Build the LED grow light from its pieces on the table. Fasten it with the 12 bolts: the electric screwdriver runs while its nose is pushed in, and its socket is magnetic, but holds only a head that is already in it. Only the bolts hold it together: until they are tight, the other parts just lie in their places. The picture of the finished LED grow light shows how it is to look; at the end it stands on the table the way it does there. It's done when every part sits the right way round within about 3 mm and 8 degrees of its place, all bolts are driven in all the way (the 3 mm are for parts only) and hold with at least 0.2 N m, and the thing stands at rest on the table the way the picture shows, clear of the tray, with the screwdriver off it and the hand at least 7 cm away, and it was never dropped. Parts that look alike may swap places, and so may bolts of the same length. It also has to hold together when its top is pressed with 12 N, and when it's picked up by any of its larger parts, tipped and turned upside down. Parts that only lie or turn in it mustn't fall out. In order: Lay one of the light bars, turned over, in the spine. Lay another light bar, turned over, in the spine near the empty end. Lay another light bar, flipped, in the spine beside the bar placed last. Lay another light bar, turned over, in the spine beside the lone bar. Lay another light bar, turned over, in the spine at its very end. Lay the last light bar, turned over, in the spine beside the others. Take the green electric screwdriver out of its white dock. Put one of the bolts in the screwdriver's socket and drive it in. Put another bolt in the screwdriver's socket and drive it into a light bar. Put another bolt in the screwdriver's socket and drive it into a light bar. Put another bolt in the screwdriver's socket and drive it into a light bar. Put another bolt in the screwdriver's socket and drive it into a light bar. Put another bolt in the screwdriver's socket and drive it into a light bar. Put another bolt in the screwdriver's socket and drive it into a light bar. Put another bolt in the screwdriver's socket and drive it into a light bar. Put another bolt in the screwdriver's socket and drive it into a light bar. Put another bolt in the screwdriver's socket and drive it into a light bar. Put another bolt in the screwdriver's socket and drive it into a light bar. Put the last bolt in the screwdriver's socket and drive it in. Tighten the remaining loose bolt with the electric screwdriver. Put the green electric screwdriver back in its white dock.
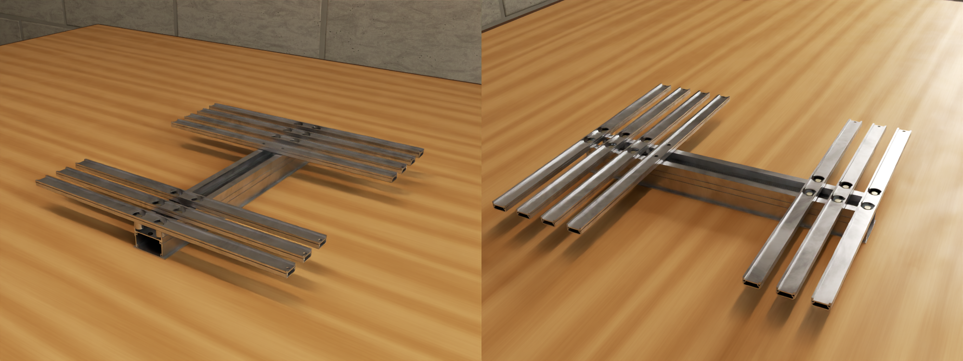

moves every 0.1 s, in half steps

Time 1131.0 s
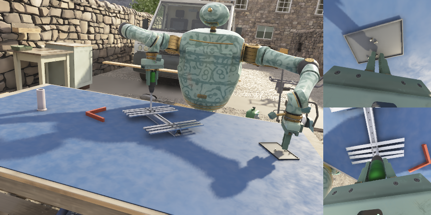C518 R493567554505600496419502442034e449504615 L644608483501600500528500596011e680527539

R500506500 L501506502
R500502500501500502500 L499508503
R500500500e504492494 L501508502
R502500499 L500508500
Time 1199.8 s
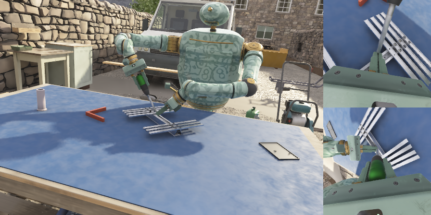C518 R484568541551585485414550488034e445517620 L504600535433572520528499596002e612556537

R502498499481466505500
R502498499481468505500
R501498502481468505500
R501498502481468505500
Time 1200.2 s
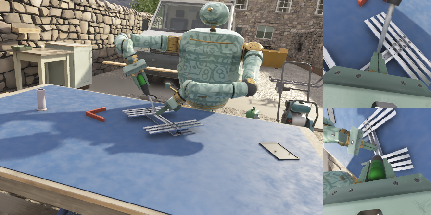C518 R484568541551585486419543460034e445517620 L504600535433572520528499596001e612556537

R503500501486478503500
R502500499496494501500
R503500501502504499500
hold
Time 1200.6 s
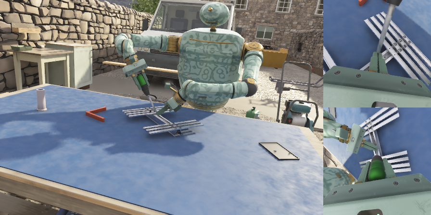C518 R484569540551585486420541455034e445517620 L504600535433572520528499596002e612556537

hold
hold
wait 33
L498498501501500502515
L498498501501500502508
